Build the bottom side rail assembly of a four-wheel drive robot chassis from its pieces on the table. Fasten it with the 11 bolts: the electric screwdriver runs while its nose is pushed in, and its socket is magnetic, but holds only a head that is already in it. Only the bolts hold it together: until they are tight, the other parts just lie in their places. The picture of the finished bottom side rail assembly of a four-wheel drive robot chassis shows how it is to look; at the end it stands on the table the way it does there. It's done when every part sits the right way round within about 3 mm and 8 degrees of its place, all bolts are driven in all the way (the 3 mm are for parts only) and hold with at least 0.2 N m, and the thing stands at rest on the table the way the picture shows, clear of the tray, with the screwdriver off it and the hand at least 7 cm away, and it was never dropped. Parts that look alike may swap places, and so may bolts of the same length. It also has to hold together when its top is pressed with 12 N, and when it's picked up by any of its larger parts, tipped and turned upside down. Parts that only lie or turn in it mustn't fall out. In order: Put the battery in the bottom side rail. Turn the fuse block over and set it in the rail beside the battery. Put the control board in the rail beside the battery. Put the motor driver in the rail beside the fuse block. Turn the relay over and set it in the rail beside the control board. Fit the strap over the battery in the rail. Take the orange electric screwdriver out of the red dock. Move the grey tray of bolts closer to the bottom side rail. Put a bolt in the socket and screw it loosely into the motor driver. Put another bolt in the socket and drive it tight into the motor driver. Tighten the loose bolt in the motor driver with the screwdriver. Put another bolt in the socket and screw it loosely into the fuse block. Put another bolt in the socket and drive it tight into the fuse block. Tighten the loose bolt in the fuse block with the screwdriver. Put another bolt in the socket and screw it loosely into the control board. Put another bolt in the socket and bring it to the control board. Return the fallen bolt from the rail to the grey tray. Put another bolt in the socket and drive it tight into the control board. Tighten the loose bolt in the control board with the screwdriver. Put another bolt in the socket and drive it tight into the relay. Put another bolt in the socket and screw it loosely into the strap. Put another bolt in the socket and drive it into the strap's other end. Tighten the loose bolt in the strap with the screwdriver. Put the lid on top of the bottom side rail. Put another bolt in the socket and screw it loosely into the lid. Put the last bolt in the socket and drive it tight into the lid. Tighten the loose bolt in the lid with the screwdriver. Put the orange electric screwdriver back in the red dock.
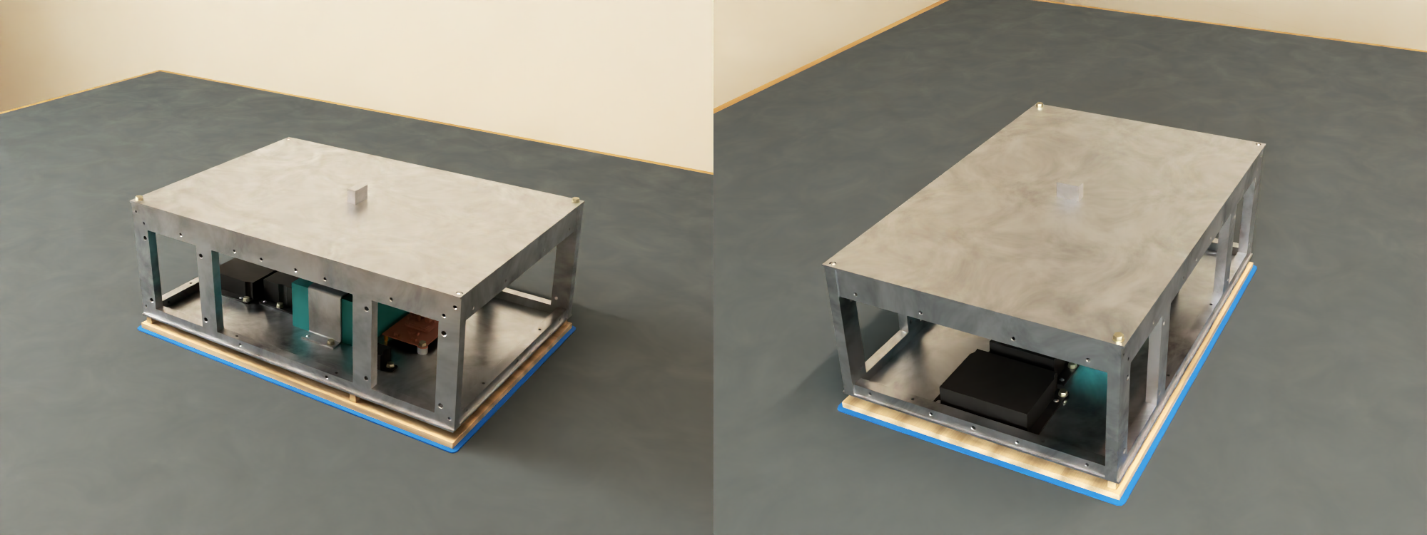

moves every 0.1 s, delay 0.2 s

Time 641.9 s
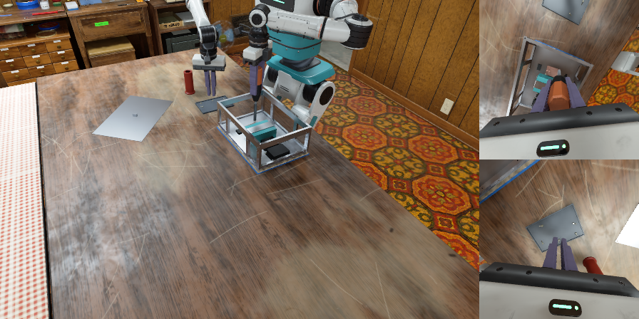C540 R467678574502600507401501513010e449589639 L513648526499600500552500586034e586587507

R500503500
R500505500
R500505500 L500499499
R500506500
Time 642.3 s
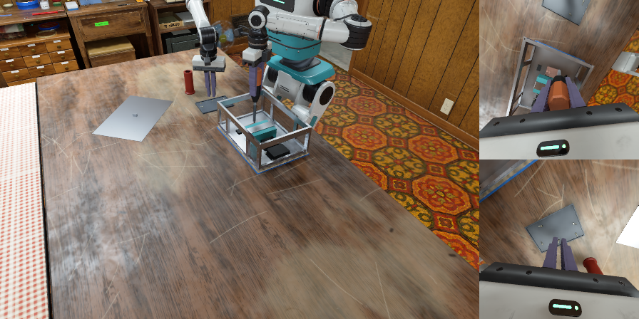C540 R467679574502600507401501513010e450590639 L512649526499600500552500586034e586588507

R500506501 L500499499
R500506501 L501499499
R500506501500499500500 L502499500
R500505501
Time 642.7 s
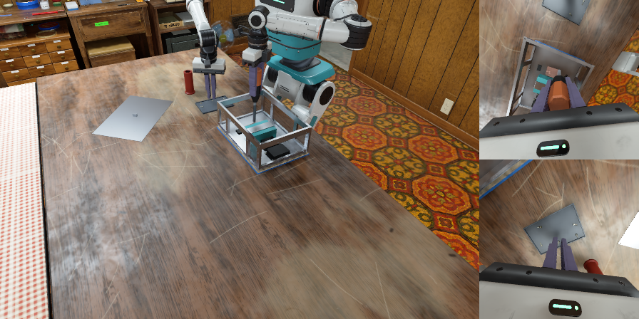C540 R467681574502600507401501513010e450591639 L512649526499600500552500586034e586588507

R500505501 L500500501
R500504500
R500503500
R500502500 L500499500
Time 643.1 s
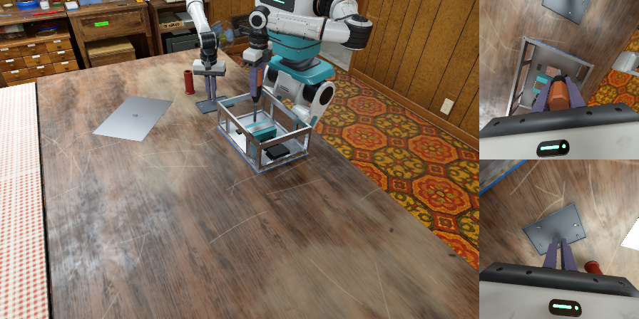C540 R467684574502600507401501512010e450593639 L513649526499600500552500586034e586588507

L501499500
R500501500
R500502500 L501500500
R501502500 L501499500
